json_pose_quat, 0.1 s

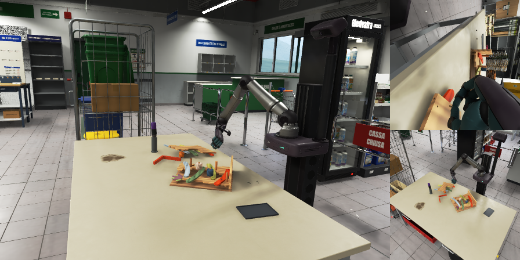R 383 -346 45, 67 -5 -74, 0 100 -7, 0, tips 18 41 106, 19 53 107, 7 45 65, -10 42 57, -22 41 52. Base. Camera 1198 1263 573, -38 -90 -22, -92 38 3
{"arm": {"position": [0.383, -0.346, 0.045], "rotation": [0.358, -0.014, 0.933, -0.033], "gripper": 0.000, "thumb": [0.018, 0.041, 0.106], "index": [0.019, 0.053, 0.107], "middle": [0.007, 0.045, 0.065], "ring": [-0.010, 0.042, 0.057], "little": [-0.022, 0.041, 0.052]}, "base": [0.000, 0.000, 0.000]}

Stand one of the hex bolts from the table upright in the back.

{"arm": {"position": [0.381, -0.355, 0.036], "rotation": [0.329, 0.002, 0.944, 0.001], "thumb": [0.018, 0.043, 0.105], "index": [0.019, 0.051, 0.106], "little": [-0.021, 0.041, 0.052]}}
